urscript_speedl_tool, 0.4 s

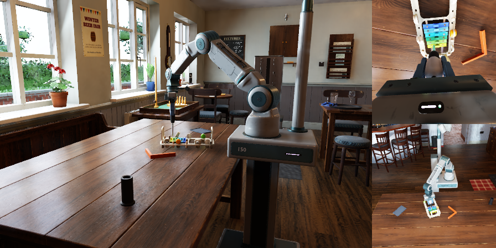R -78 256 1630, -1 100 -8, -4 -8 -100, 34. Base. Camera 444, 0 19 98, 100 0 0

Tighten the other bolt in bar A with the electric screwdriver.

speedl(in_tool([0.005, -0.008, 0.012, 0.15, 0.01, 0.00]), a=5)
rq_move(255)
set_base([0.000, 0.000, 0.000])
